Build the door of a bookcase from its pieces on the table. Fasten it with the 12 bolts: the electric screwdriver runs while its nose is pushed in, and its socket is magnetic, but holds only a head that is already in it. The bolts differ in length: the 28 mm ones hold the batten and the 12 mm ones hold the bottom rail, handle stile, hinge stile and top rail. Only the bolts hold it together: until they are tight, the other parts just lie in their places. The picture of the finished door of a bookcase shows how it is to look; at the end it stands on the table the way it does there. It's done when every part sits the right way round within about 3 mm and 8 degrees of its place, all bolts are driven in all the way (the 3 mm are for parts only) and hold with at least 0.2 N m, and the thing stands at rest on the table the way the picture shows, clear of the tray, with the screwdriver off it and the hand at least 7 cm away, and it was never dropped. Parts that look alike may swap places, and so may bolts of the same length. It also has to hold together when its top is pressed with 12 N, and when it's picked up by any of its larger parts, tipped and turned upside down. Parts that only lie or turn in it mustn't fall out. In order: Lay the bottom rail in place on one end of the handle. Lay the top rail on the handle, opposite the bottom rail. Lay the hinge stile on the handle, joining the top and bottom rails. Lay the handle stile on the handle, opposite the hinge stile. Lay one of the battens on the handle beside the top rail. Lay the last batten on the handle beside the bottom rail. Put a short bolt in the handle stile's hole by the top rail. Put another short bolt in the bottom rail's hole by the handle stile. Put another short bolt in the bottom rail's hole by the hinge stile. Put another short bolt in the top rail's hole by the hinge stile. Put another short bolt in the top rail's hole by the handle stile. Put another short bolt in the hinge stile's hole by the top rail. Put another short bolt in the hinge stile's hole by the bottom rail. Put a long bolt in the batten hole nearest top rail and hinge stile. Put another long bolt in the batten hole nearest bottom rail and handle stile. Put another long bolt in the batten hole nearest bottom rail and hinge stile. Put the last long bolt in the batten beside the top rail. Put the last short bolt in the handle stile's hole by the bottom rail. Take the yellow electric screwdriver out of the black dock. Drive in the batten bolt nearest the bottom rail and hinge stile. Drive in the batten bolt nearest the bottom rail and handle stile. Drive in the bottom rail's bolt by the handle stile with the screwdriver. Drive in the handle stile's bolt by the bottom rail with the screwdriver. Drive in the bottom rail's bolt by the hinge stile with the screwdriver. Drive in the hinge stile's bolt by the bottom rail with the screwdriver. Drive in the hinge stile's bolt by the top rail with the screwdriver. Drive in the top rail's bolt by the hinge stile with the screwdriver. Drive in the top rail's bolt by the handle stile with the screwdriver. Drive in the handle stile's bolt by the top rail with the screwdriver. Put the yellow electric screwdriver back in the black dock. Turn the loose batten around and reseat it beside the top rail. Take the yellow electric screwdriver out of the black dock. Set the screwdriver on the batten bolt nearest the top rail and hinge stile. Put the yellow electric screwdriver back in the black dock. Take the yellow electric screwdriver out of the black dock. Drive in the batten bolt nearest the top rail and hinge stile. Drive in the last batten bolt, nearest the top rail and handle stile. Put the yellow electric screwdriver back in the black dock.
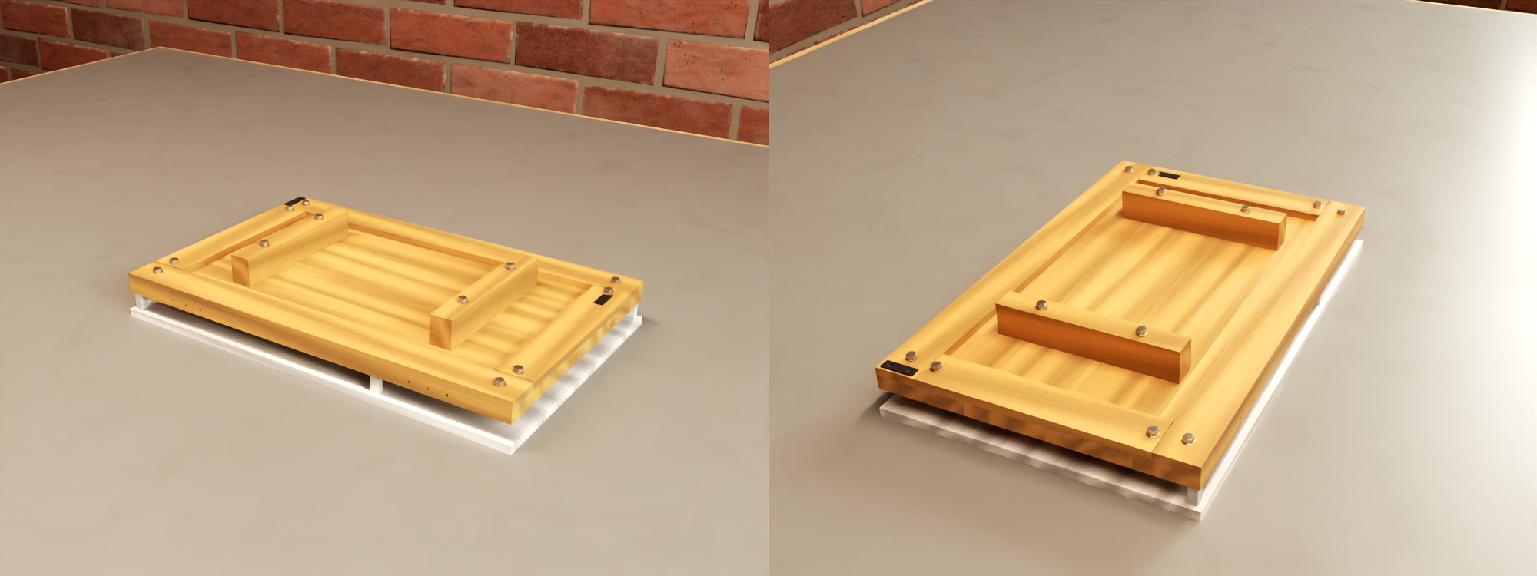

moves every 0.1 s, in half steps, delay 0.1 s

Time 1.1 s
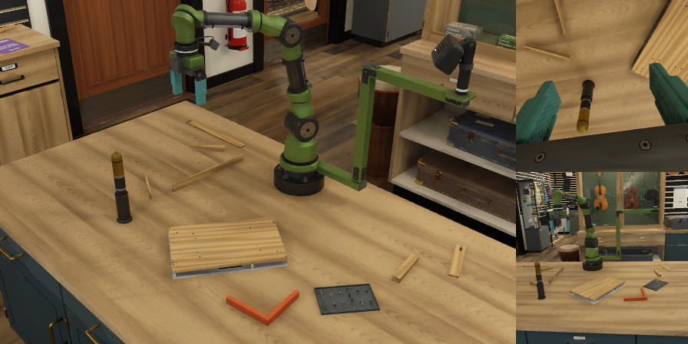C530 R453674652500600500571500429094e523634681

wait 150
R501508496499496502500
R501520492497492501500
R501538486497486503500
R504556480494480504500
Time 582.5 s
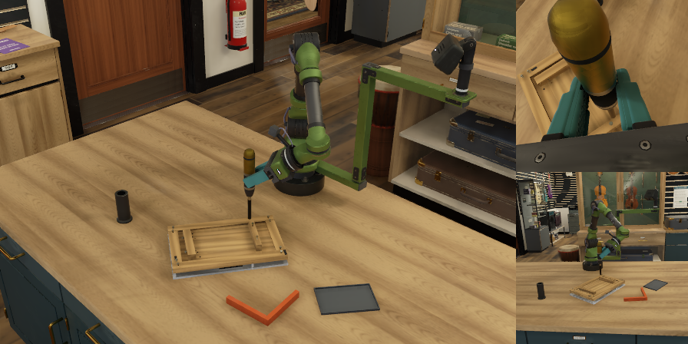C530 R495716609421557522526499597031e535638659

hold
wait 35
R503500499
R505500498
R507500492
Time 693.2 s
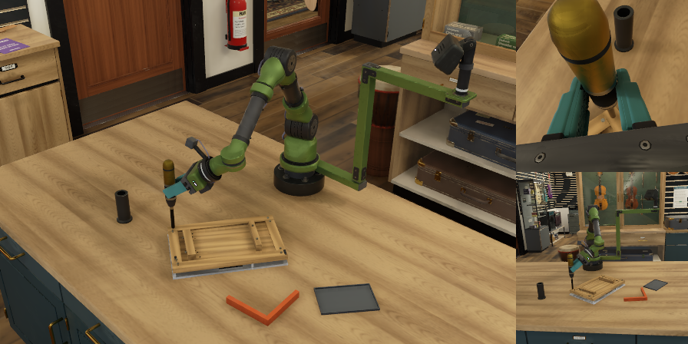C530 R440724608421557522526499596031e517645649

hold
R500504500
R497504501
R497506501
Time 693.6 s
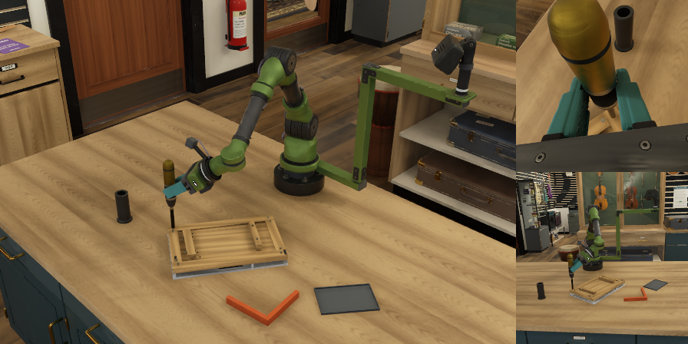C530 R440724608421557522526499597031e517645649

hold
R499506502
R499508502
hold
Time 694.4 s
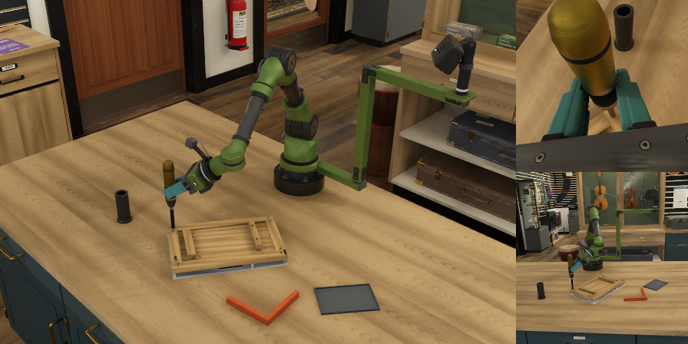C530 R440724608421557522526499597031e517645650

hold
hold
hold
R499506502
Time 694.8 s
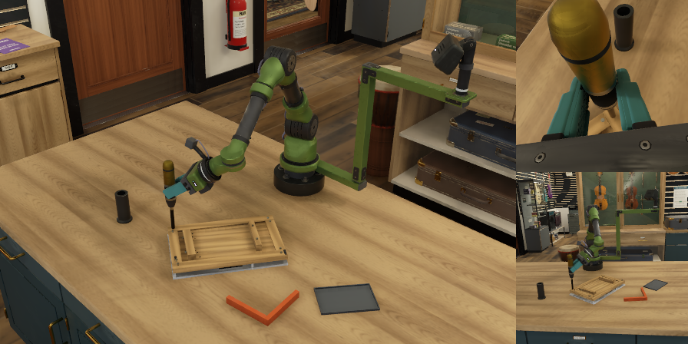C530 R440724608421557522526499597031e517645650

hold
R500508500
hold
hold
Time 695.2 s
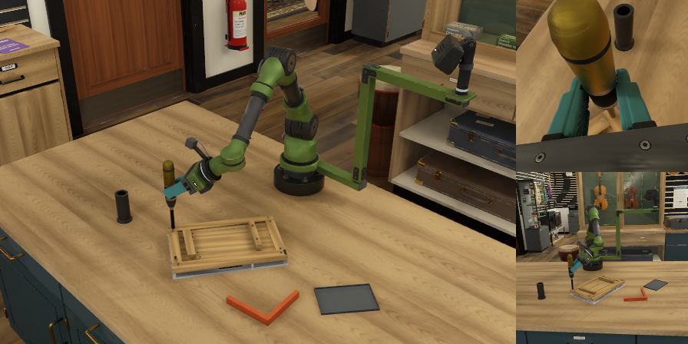C530 R440725608421557522526499597031e517645650

hold
hold
hold
hold
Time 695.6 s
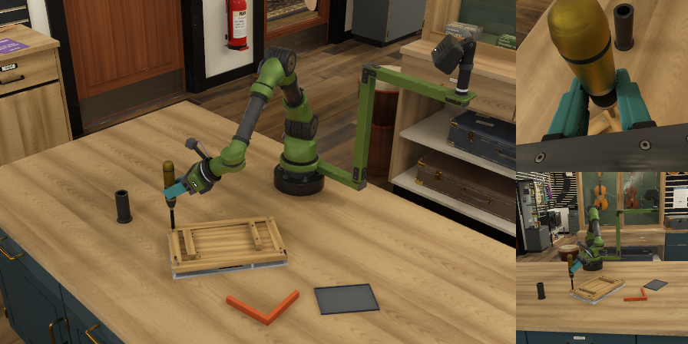C530 R440725608421557522526499597031e517645649

hold
hold
R500508500
hold
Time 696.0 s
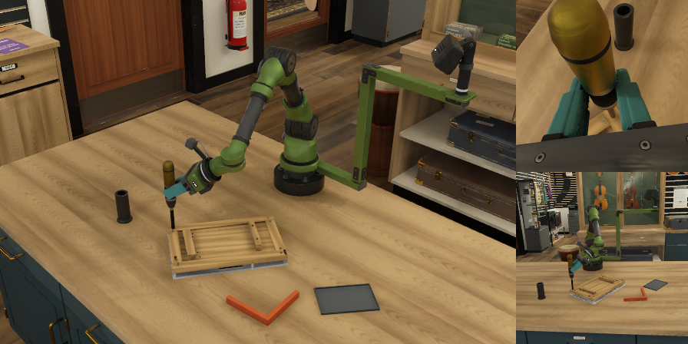C530 R440725608421557522526499597031e517645649

hold
hold
hold
hold
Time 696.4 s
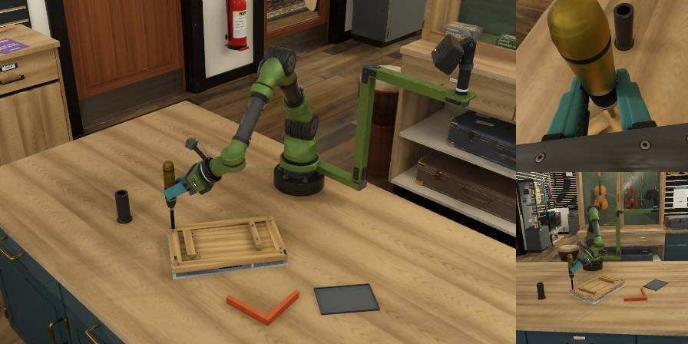C530 R440725608421557522526499597031e517645649

R500508500
hold
hold
hold
hold
hold
R500508500
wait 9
R500504500498498499500
R500500500498496499500
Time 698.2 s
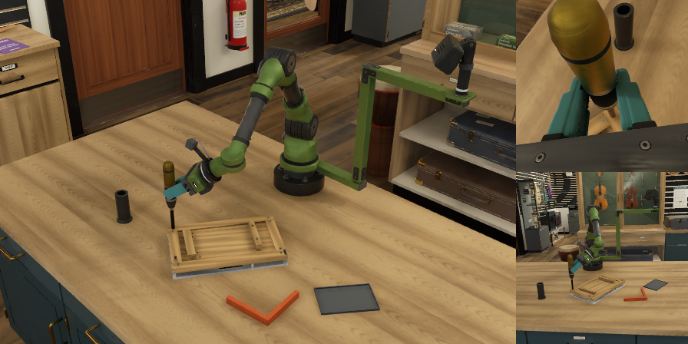C530 R440725608421557522526499597031e517645649

R498498499498494499500
R498498499
R500496500500496500500
R500496500500496500500
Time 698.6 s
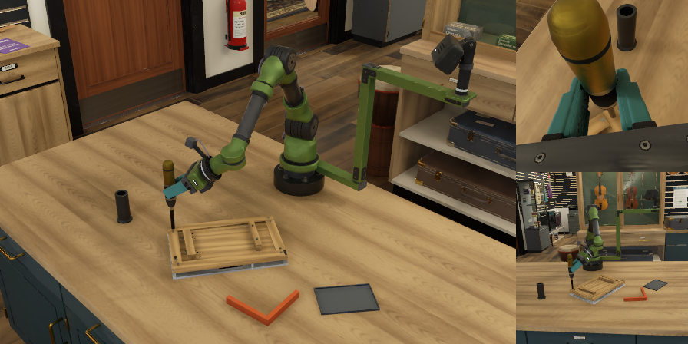C530 R440724608420557519523499597031e517644651

R500494500500496500500
R500492500500496500500
R500490500500500500500
R500492500500504500500
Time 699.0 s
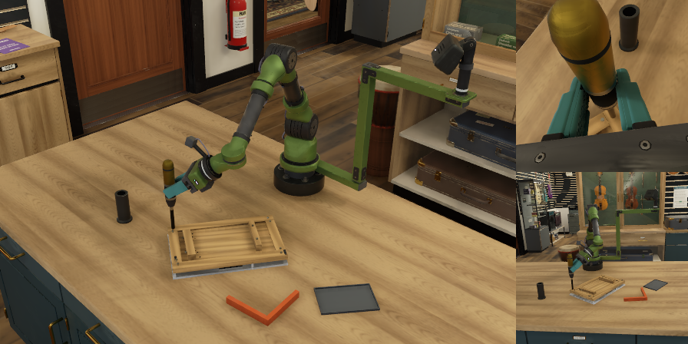C530 R440724608420557517520499598031e517644652

R500492500
R500490500
R500486500
R499484497
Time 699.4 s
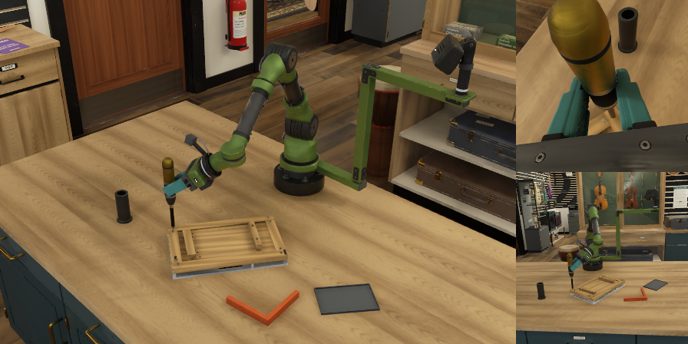C530 R440722608420557518522499598031e518643652

R495488491
R493496486
R492500488
R495498491
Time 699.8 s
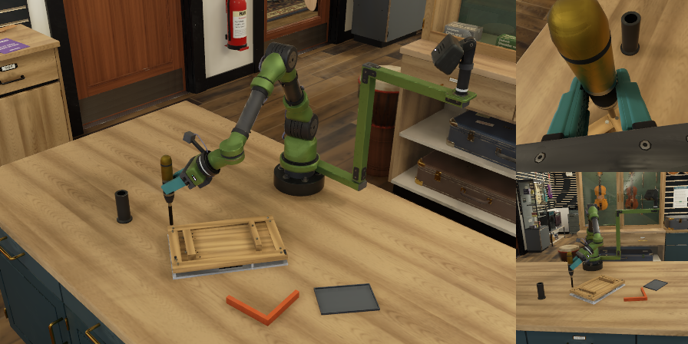C530 R439720607420557518522499598031e517644652

hold
hold
hold
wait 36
R503500497
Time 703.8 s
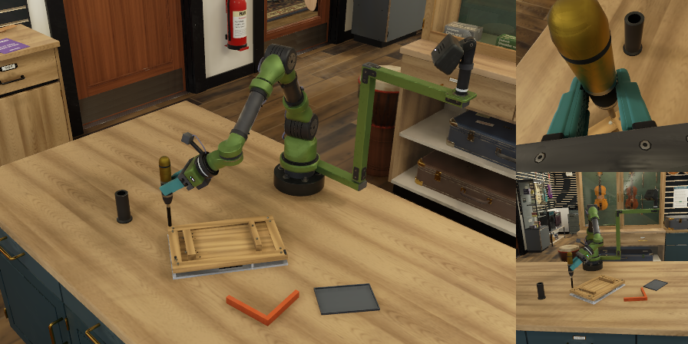C530 R438720605420557518522499598031e517644651

R504500495
R508502490
R511504489
R510504491
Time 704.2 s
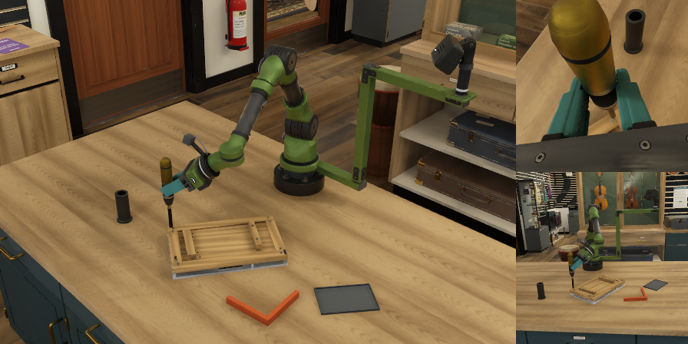C530 R440721604420557518522499598031e517644650

R507502494
hold
R501500498
hold
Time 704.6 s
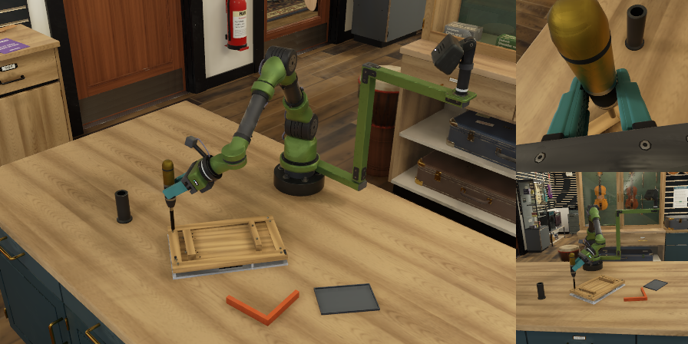C530 R441721603420557518522499598031e517645649

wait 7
R500500500
R500502500
R500504500
R500506500
R500506500
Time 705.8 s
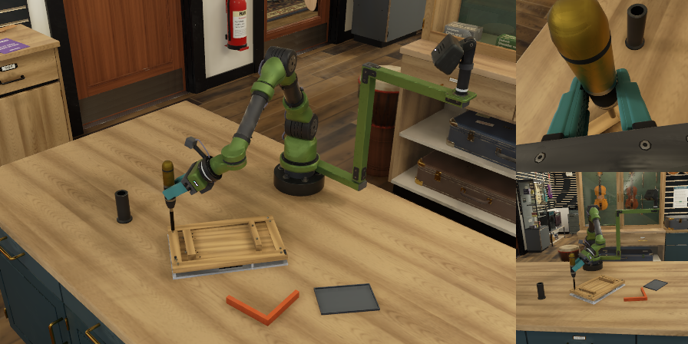C530 R441722603420557518522499598031e517645649

R502508501
R502510501
R500512500
hold
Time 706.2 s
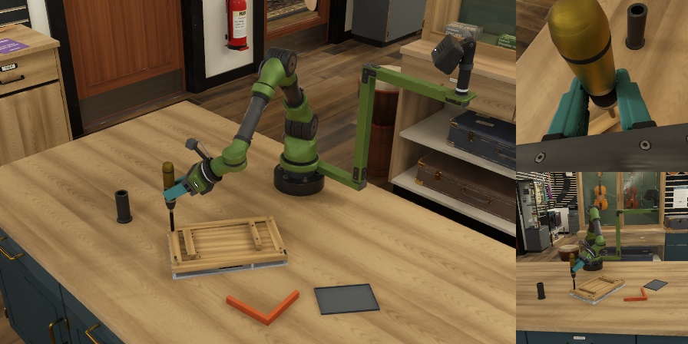C530 R441723603420557518522499598031e517646649

hold
R502508501
hold
hold
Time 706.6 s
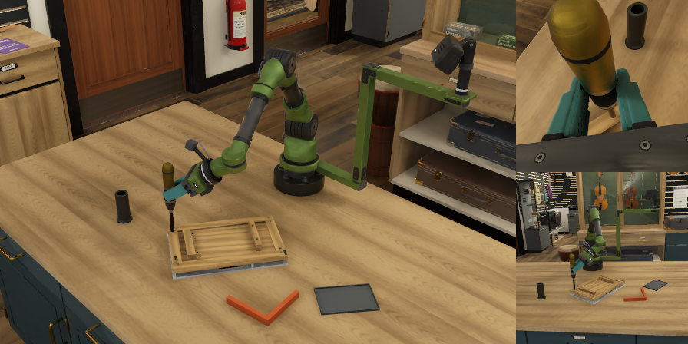C530 R441723603420556519522499598031e517646648

hold
hold
hold
hold
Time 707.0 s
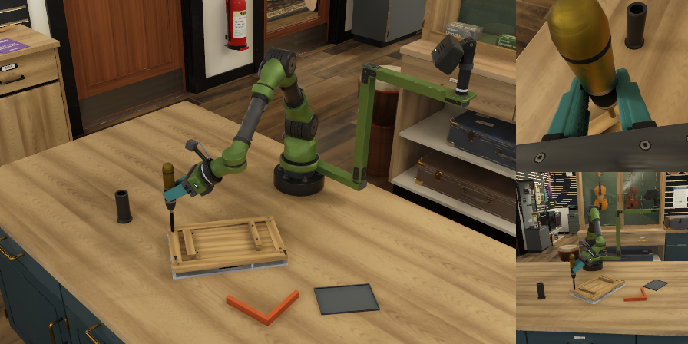C530 R441724603420557519522499598031e517646648

hold
hold
hold
hold
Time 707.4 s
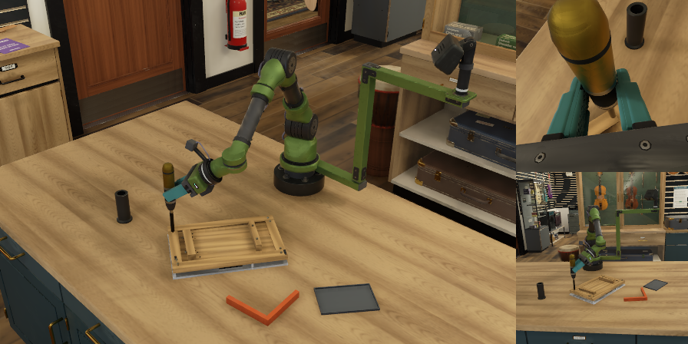C530 R441724603420557519522499598031e517646648

hold
hold
hold
hold
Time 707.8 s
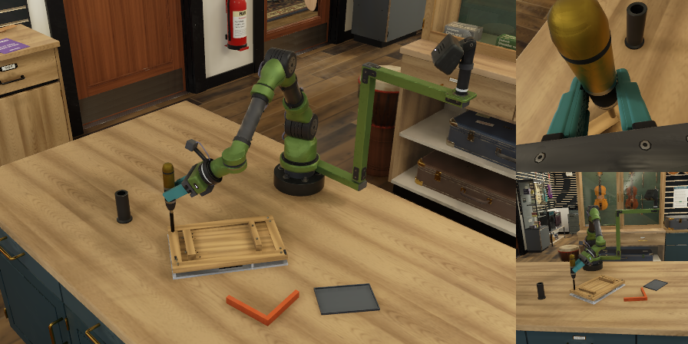C530 R441724603420557519522499598031e517646648

R500506500
R497506501
hold
R499506502
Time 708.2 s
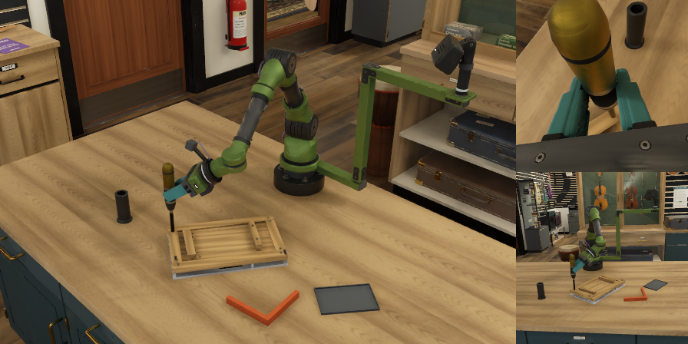C530 R441724603420557519522499598031e517646648

R499508502
hold
hold
R500508500
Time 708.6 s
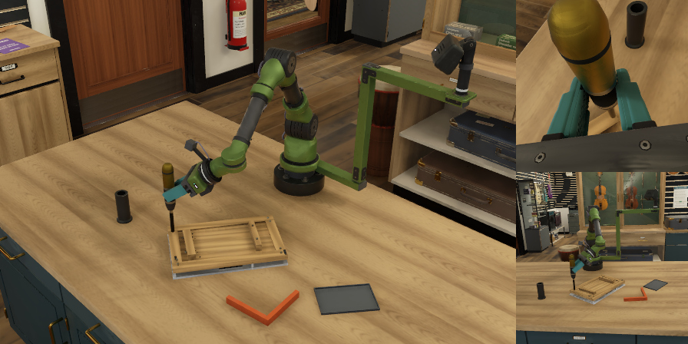C530 R441724603420557518522499598031e517646648

hold
hold
hold
hold
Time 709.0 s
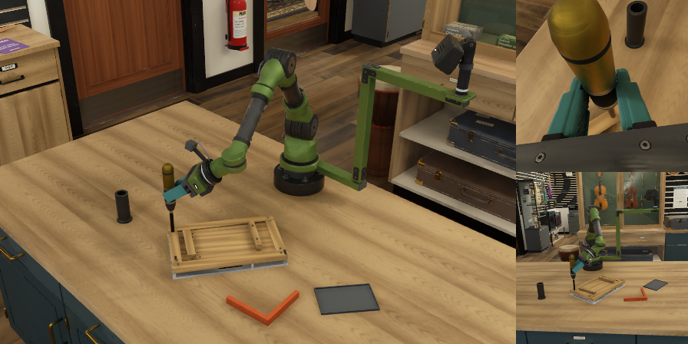C530 R441724603420557518522499598031e517646648

hold
hold
hold
hold
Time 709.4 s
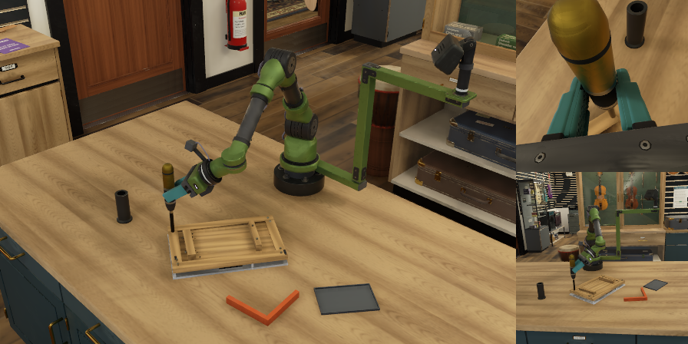C530 R441724603420557518522499598031e517646648

R500508500
hold
hold
hold
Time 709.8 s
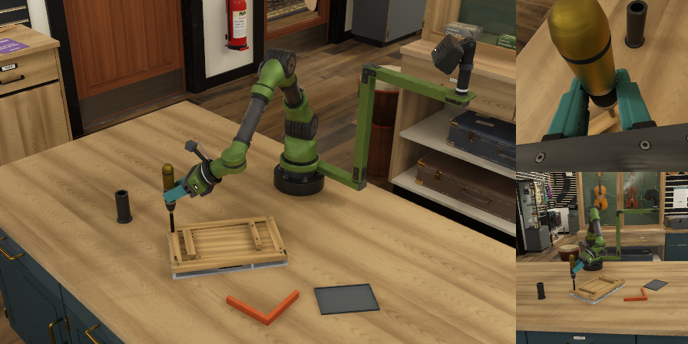C530 R441724603420557518522499598031e517646648

hold
R499508502
hold
hold
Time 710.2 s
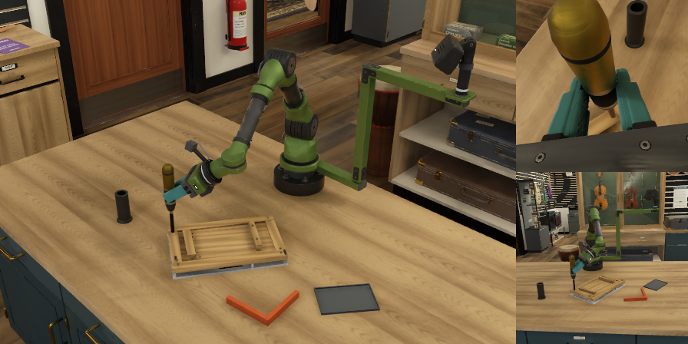C530 R441725603420557518522499598031e517646648

hold
hold
R498508499
hold
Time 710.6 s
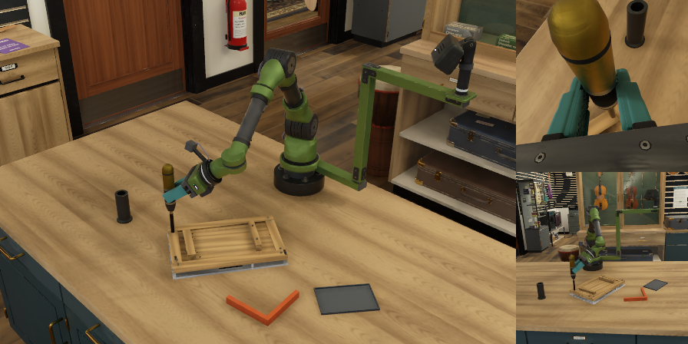C530 R441725603420557518522499598031e517646648

hold
hold
hold
hold
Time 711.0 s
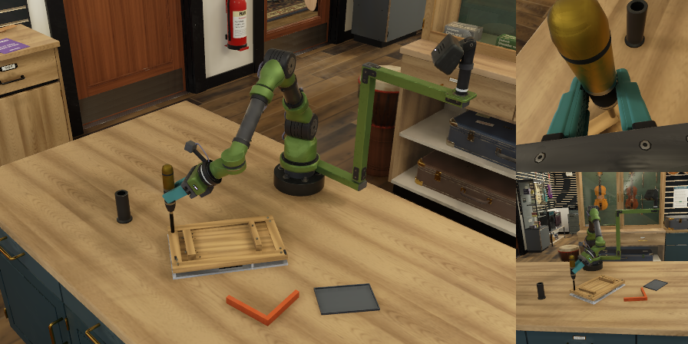C530 R440725603420557519522499598031e516646648

hold
R500508500
hold
hold
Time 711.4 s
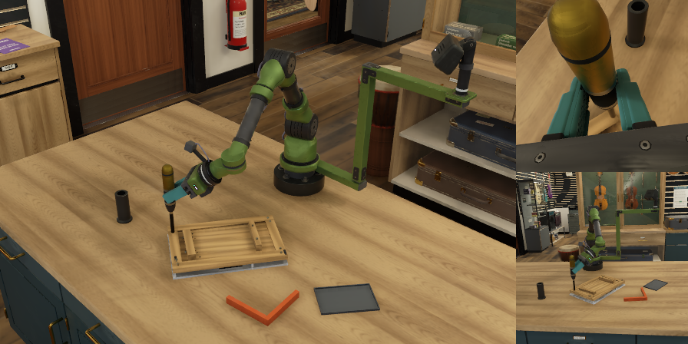C530 R440725603420557518521499598031e516646648

hold
hold
hold
hold
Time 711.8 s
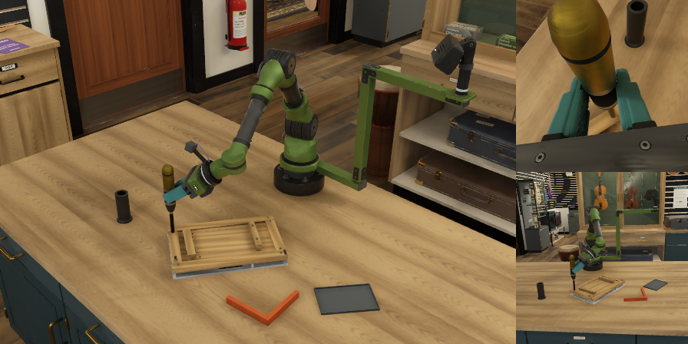C530 R441725603420557519522499598031e516646648

hold
hold
hold
hold
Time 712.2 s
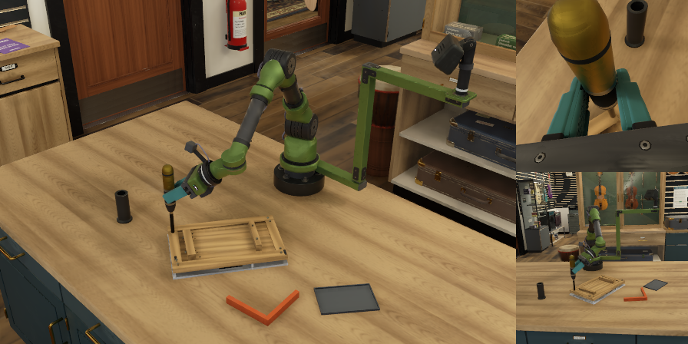C530 R441725603420557519522499598031e516646648

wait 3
R499504502498498499500
R499500502498496499500
R500498500498494499500
R501498498500494500500
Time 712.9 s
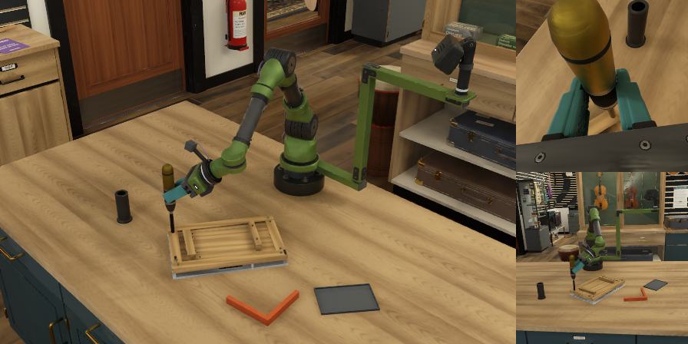C530 R440725603420557517520499598031e517646649

R501496498500496500500
R500494500500496500500
R500492500498496499500
R500492500500496500500
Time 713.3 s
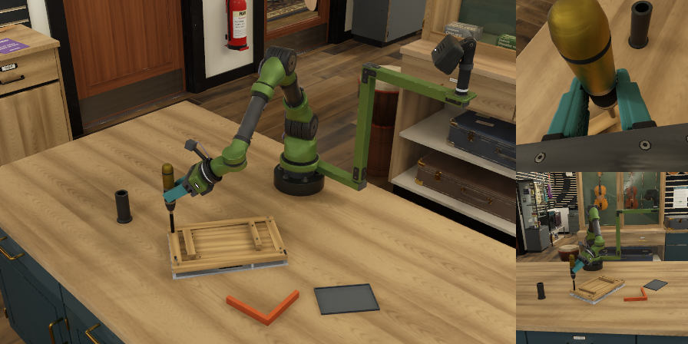C530 R440724603419557514517499599031e517645650

R501494498499500502500
R500494500499504502500
R500492500
R500490500
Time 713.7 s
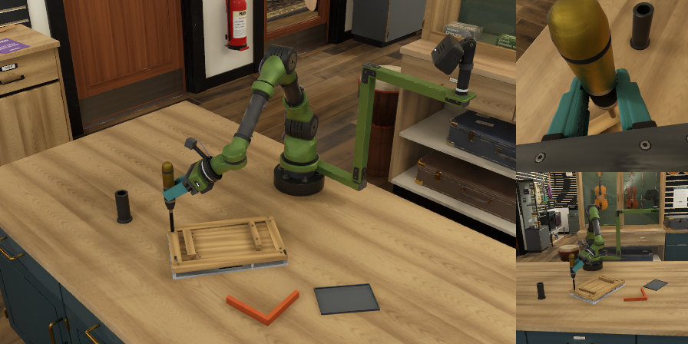C530 R440723603419557514517500599031e517644651

R500490500
R499490502
R495494507
R490496509
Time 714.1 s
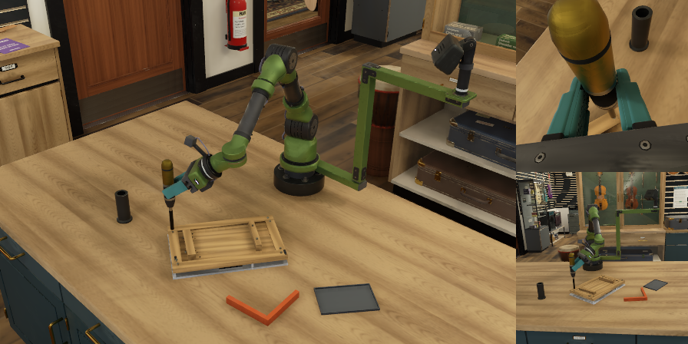C530 R440721603419557514517500599031e518644651

R490498509
R493498506
hold
hold
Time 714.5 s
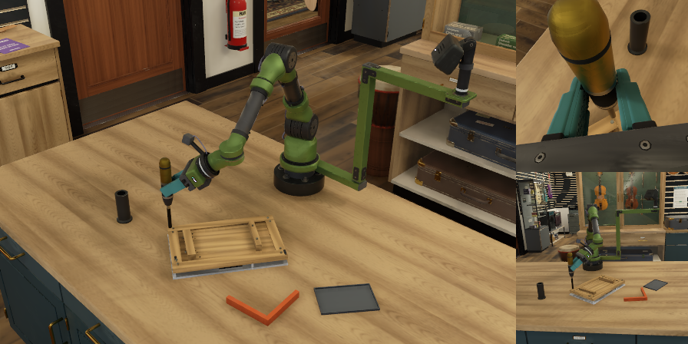C530 R439721605419557514517500599031e517644652

hold
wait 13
R499498497
R500496489
R501494477501502503500
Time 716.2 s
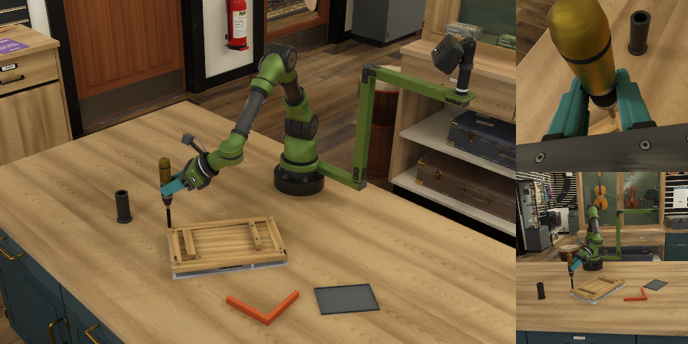C530 R438721605419557514517500599031e517644652

R502492458501504503500
R504492441501504503500
R509492424501504503500
R514496417499506502500
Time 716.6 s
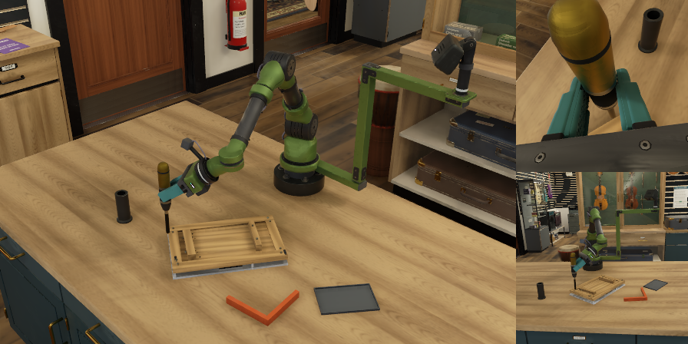C530 R439719595419556517520499598031e516647646

R520500418500506500500
R524502423498506499500
R523502436498506499500
R519502454498504499500
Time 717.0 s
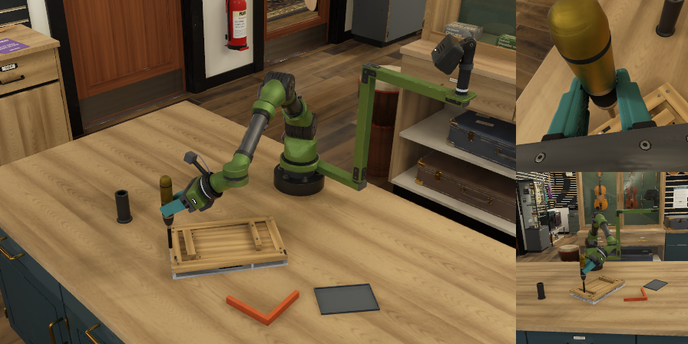C530 R443720577420557521525500597031e516657634

R512502477
R502500494500500500500
hold
hold
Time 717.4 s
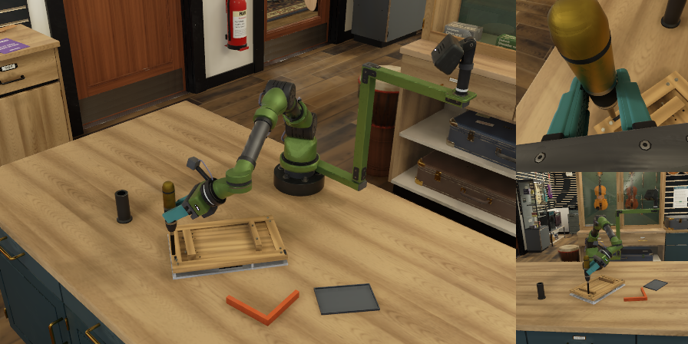C530 R445720573421557522526500596031e517662629

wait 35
R503500499
R504500495
R507500492
R511502489
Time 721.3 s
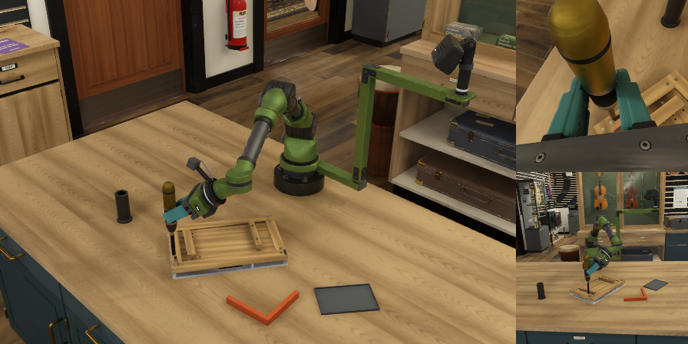C530 R445720573421557522526500596031e517662629

R510504491
R507504492
hold
hold
